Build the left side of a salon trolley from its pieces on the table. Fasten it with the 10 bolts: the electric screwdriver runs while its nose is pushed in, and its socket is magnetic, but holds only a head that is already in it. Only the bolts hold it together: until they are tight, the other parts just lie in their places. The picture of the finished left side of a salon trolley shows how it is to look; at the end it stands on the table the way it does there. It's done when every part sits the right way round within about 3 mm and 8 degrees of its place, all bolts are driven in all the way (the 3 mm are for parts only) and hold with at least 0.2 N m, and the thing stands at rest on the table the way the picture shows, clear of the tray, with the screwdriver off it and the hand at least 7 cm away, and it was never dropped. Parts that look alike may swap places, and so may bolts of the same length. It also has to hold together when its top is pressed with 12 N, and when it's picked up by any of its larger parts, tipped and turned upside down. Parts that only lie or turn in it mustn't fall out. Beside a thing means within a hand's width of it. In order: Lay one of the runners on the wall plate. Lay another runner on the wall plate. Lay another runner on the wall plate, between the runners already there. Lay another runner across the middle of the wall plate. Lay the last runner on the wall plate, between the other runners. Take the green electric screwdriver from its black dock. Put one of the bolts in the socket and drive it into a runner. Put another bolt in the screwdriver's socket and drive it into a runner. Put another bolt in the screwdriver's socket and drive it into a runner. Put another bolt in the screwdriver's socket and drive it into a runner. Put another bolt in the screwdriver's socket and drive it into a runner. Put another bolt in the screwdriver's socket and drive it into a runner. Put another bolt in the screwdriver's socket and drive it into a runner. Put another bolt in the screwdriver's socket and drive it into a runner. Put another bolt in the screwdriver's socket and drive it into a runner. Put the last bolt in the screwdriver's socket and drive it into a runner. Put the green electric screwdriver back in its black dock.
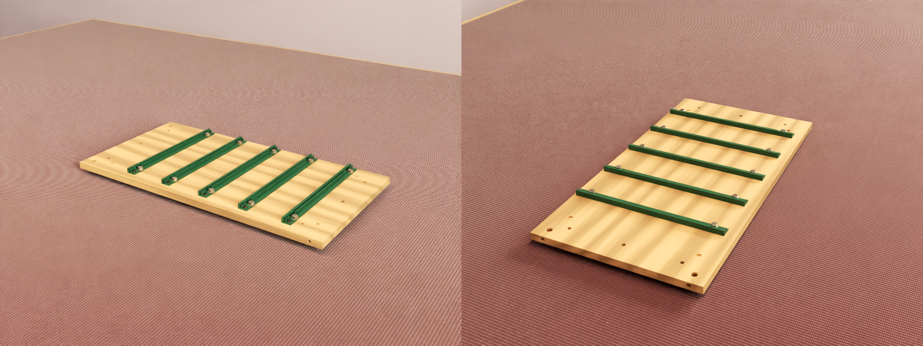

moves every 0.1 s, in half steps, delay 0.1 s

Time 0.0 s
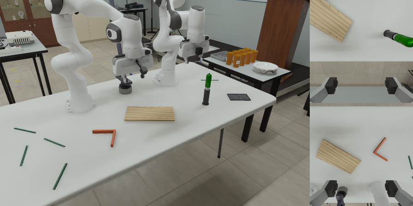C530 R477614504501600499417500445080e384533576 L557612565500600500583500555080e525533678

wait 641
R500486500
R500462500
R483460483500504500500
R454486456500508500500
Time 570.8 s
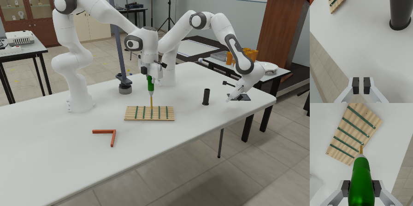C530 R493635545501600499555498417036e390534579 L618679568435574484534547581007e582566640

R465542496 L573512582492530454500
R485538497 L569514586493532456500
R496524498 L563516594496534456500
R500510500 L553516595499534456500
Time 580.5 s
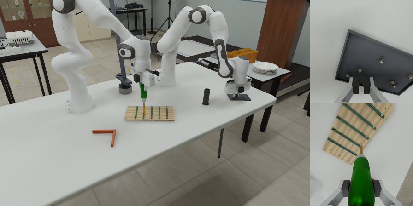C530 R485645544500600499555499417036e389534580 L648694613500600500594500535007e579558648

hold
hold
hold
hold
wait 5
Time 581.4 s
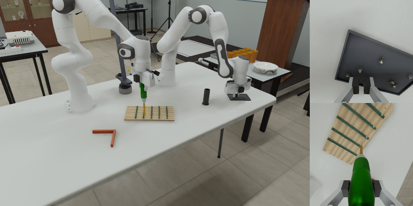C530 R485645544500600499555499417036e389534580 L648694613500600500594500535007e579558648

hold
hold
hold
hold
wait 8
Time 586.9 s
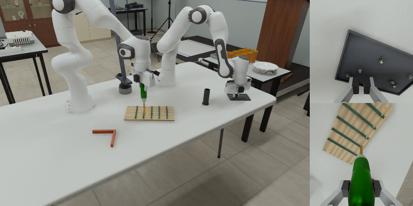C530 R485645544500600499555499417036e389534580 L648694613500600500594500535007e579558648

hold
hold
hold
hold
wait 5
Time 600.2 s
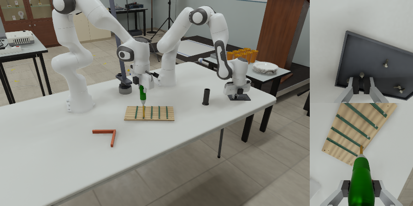C530 R484648544500600499555499417036e390534579 L647697613500600500595500530007e581560648

R497508500
R497508500
hold
R498506501
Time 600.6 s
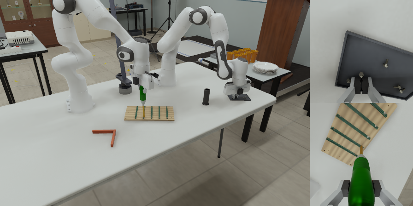C530 R484649544501600499555499417036e390534579 L647697613500600500595500530002e581560648

R498506501
hold
R498508501501500502500
hold
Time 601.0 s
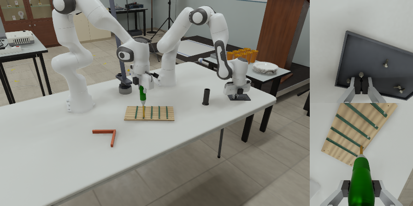C530 R484649544501600498555498417036e390534579 L647697613500600500595500530002e581560648

hold
hold
hold
hold
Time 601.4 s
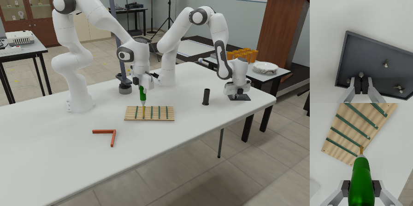C530 R484649544500600498555498417036e391534579 L647697613500600500595500530002e581560648

hold
hold
R498508501
hold
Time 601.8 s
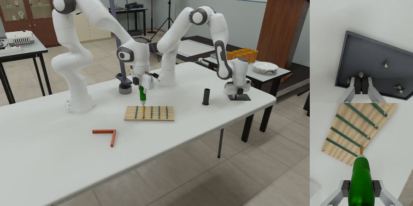C530 R484649544500600498555498417036e391534579 L647697613500600500595500530002e581560648

hold
hold
hold
hold
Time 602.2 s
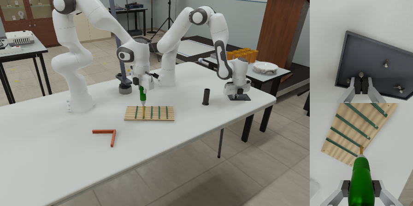C530 R484649544500600499555499417036e391534578 L647697613500600500595500530002e581560648

hold
R497508500
hold
hold
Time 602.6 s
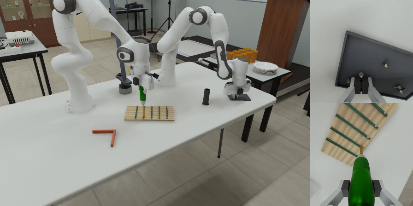C530 R484650544501600499555499417036e391534578 L647697613500600500595500530002e581560648

R498506501
hold
hold
hold
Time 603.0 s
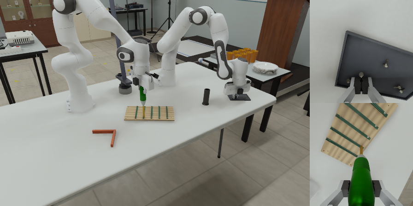C530 R484650544500600499555499417036e391534578 L647697613500600500595500530002e581560648

hold
hold
hold
hold
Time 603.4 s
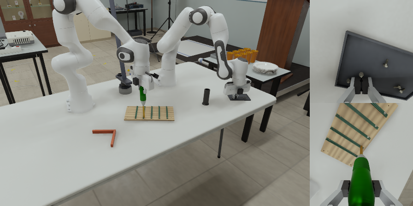C530 R484650544500600499555499417036e391534578 L647697613500600500595500530002e581560648

hold
hold
Le507500515
hold
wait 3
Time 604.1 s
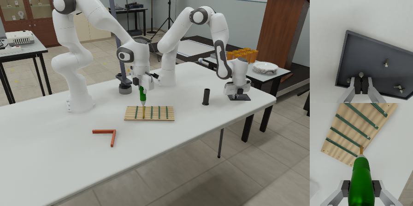C530 R484650544501600499555499417036e391534578 L647697613500600500595500530002e582560649

hold
hold
hold
hold
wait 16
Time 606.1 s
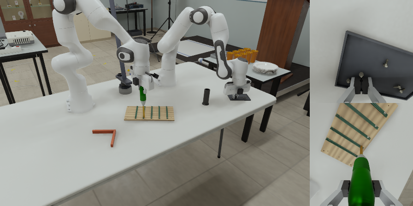C530 R484650544500600499555499417036e391534578 L647697613500600500595500530002e582560649

hold
hold
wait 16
L500496500
R500500500 L497476500
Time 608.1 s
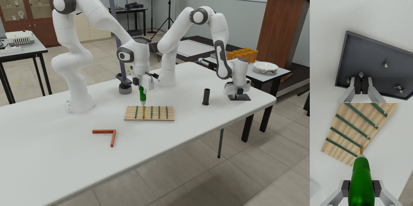C530 R484650544500600499555499417036e391534578 L647697613500600500595500530002e582560649

R505496503498500504500 L492454491500494506500
R522496513493500514500 L483442462497482518500
R539500524488500523500 L471448433496470532500
R549504529484500527500 L464462412496464541500
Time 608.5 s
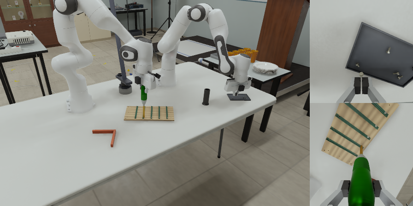C530 R487649546493600495555500416036e393534577 L645688608492600498592509538002e578556651

R549506529485498526500 L459474406497462542500
R549508526487498525500e572526470 L450484403501464544500
R549512523487500525500 L442484402504466544500
R549516523485500526500 L436484407507466544500
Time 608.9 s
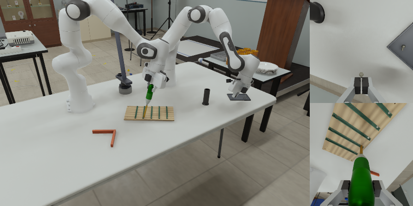C530 R497651551472594483555502416036e407539569 L635683589464593492572533561002e579558648

R544512523488500523500 L433484413507466544500
R530488519494498511500 L425486414510468545500
R519460513 L418486417512470548500
R530434504503500492500 L415486423515472548500
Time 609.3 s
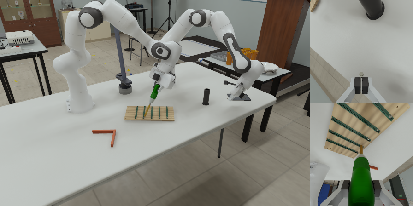C530 R504652555459588477554503416036e421546566 L623680573443581486546546576002e582564643

R547426496508500488500 L417488434516474547500
R565422489511502482500 L405490439516476547500
R573430487511500482500 L396492447518478548500
R583434486511500480500 L392490458521480548500
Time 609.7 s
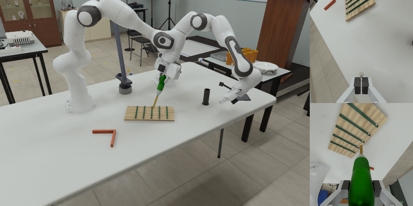C530 R515636554468593482555502416036e419545566 L602677557420558481511544589002e584570638

R589438487511500480500 L393486468522482550500
R593436488511500480500 L394482475523484548500
R591440490511500480500 L391484481525488550500
R587442491510500478500 L393484492526490549500
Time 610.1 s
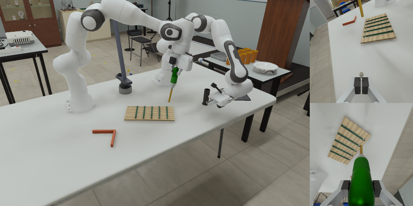C530 R533623551482598490555502417036e424549563 L579674551408531478487528595002e584573635

R579450490511500480500 L401484501525492547500
R569462491510500481500 L412486502523496541500
R557478493508500485500 L425492499517498535500
R537500500505500490500 L441498496510500521500
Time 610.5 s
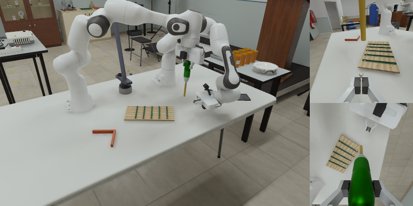C530 R549614549496600497555500417036e431555560 L559671550403506477477504597002e584575634

R518518503503500495500 L458500494505500509500
R507516502 L476500494
hold
hold
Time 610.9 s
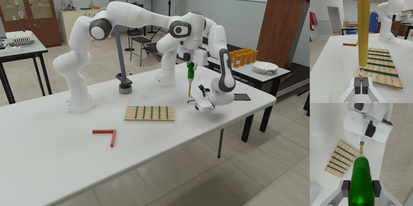C530 R553616549499600500555500417036e434558559 L552671549403500477477499597002e583576632

hold
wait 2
L500500500500500500497
hold
hold
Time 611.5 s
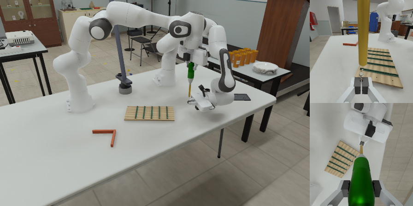C530 R553616549499600500555500417036e434558559 L552671549403500477477500597002e583576632

L500500500500500500505
hold
hold
hold
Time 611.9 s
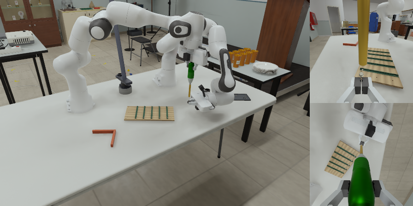C530 R553616549499600500555500417036e434558559 L552671549403500477477500597002e583576632

hold
hold
hold
hold
hold
hold
hold
hold
L500500500500500500508
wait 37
R499508498
R499518496
R499522496
R500518497
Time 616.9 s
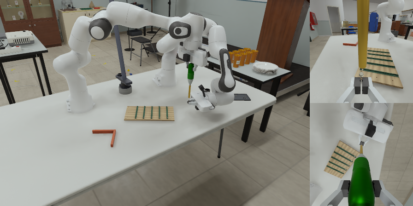C530 R552618549499600499555500417036e434558559 L552671549403500477477499597002e584576632

R500514500 L500498500
R500510500
R500506500 L500498500498500501508
R498510501
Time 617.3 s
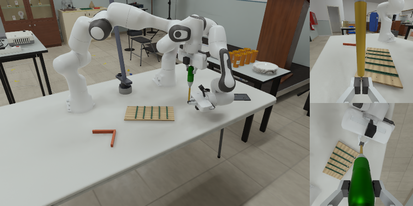C530 R552621549499600500555500417036e434558558 L552671549403500477477499597002e583576632

R497518500
R497524500
R497522500 L500496500500500500500
hold
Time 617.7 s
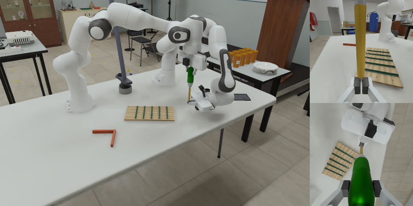C530 R552623549500600500555500417036e434558558 L552671549403500477477500597003e584576632

R500502500
R503492500
R500490500
R497494500
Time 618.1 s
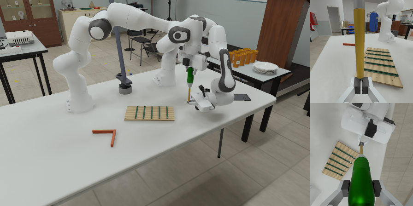C530 R552623549499600499555500417036e434558558 L552671549403500477477500597003e584576632

R494498500
hold
R497504500
R498510501
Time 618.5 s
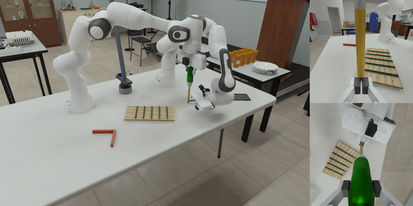C530 R552622549499600500555500417036e433557558 L552670549403500477477500597002e584576632

R497516500 L500500500
R499520498
R499518498
hold
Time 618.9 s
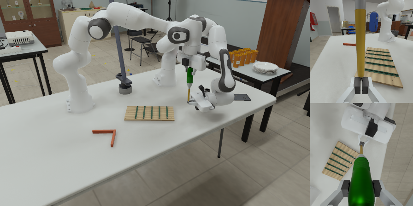C530 R552623549500600500555500417036e433557558 L552671549403500477477500597002e584576632

R500502500
R500492500
R500494500 L500498500500500500508
L500498500
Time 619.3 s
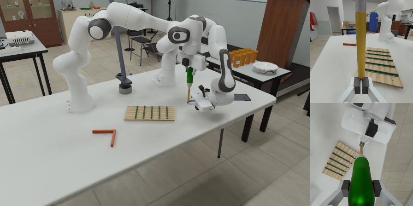C530 R552623549499600500555500417036e433558558 L552671549403500477477500597003e584576632

hold
hold
hold
hold
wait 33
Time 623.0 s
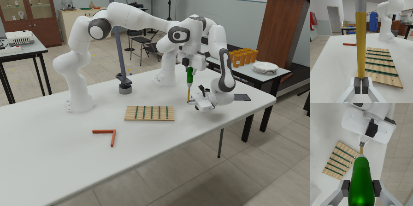C530 R552623549499600500555500417036e433558558 L552671549403500477477500597002e583576632

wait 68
L501500502498500501515
L501500502498500501506
L500500500
hold
R499498498498500501500 L500500500
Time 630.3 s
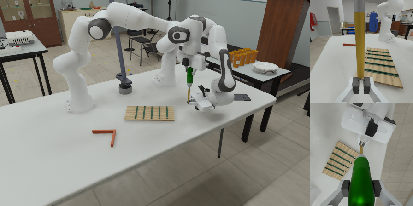C530 R552623549499600500555500417036e433557558 L552671549403499477477500597007e584576632

R489488499 L518504506497500497500
R475474498 L539510511492500491500
R445478497 L563514514479500479500
R412496496 L574512510464502468503
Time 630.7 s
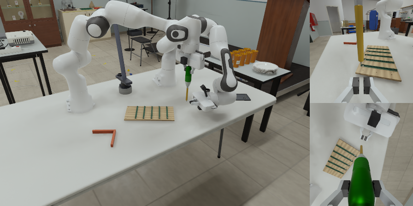C530 R548620548499600499555500417036e431555559 L557672551403503477477506597007e584576633

R391514494 L585508506458506460500
R386518493 L586508508455510457500
R386522493 L589508511456512456500
R388524496 L588508513456514456500
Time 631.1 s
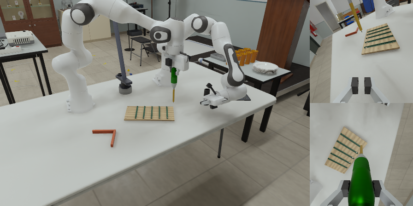C530 R529623548500600499556499417036e414543564 L572674552405520477486537592010e585574635

R390524492 L587510518458518457500
R389520488 L582510522459520459500
R389522488498500501500 L582510527461524457500
R389526491 L581508530462526456500
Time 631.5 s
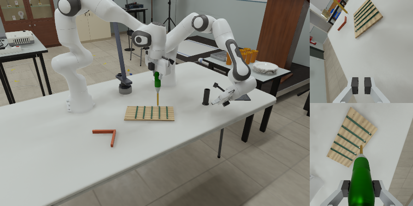C530 R503629546500600499556499417036e397535574 L593676556413544479516567572010e586572638

R388530493 L583508532463528458500
R391528494 L583508534465530459500
R407532493 L581508538467534459500
R427536492 L578510544470536460500
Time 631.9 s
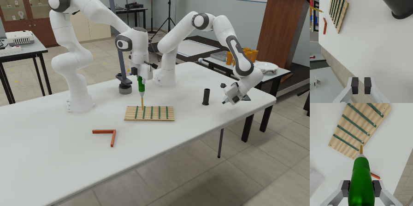C530 R482635544500600498556499417036e382534586 L608678562423561481547574549010e586570642

R456540495 L574510549472538461500
R482538500 L573510551473540460500
R496526501 L571510555474542461500
R500510500 L571508560479544463500
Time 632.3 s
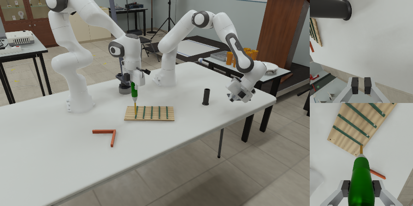C530 R472644544499600498556499417036e378534588 L626680573441579486579560510010e586567646

L571508563481546463500
L565506560483548462500
L562508563486548465500
L563504564488550465500
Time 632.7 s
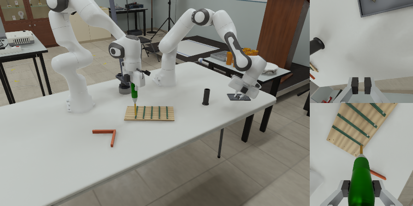C530 R472645544499600498556499417036e379534587 L641681586460591491589537473010e586564650

L562506568491552465500
L559506568494552466500
L553512573498552467500
L546516574499550469500
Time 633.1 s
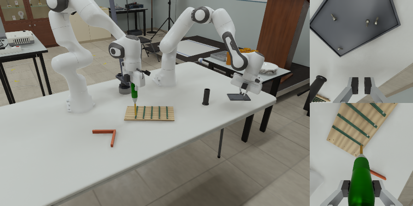C530 R472645544499600498556499417036e379534587 L654683600480598496578513439010e585561655

L537528561502546472500
L527542543503540476500
L517548522503524485500
L509544511502508493500
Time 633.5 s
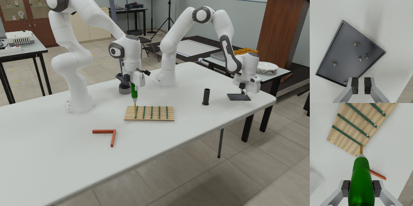C530 R472645544499600498556499417036e379534587 L661689612498600500555501417010e586561658

L504530502
hold
hold
hold
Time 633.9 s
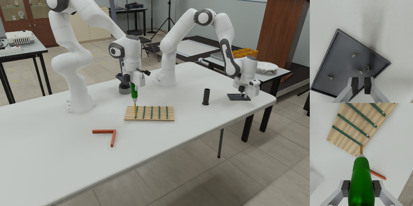C530 R472645544499600498556499417036e379534587 L662694612500600500554500416010e589564657

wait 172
R501500502 L497504500500502500500
R501504502 L496510498500506500500
R503506503 L496514498
R503506503 L497512500
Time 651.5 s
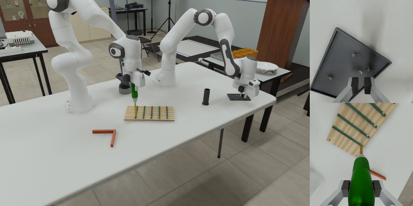C530 R472645544499600498556499417036e380534587 L661695612500600500553500415010e589565657

R501504502 L500508500
R500504500 L500508500
R500506500
R500506500
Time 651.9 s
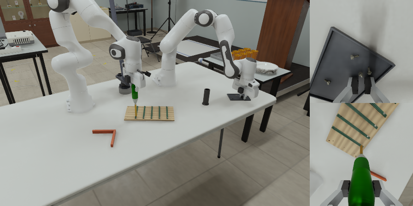C530 R472646544499600498556499417036e381534586 L661697612500600500552500415010e590566656

R500506500
R500504500
hold
R500500500
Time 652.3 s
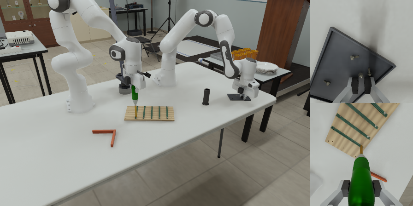C530 R472648544499600498556499417036e382534585 L661697612500600500552500415010e590566656

hold
hold
hold
Re497498487 Le506502513
hold
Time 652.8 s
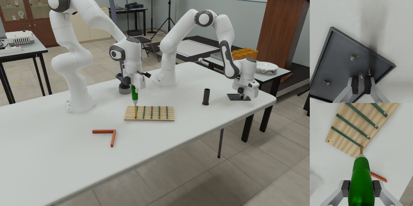C530 R472648544499600498556499417036e382534585 L661697612500600500552500415010e590566656

hold
hold
L500500500
hold
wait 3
